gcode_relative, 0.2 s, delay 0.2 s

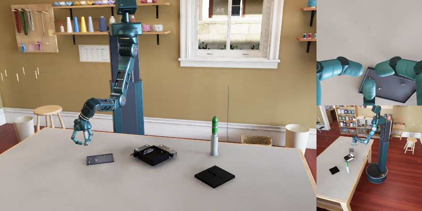R 427 -344 822, 10 -1 -99, 26 97 1, 20, tips 0 -19 136, 16 9 137, -16 9 136. Base. Camera 2050 -327 1548, -92 24 -30, 26 96 -3

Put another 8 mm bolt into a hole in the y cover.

G91 G1 X10.5 Y6.0 Z-3.1 A1.0 B-0.5 C6.0 S20.5
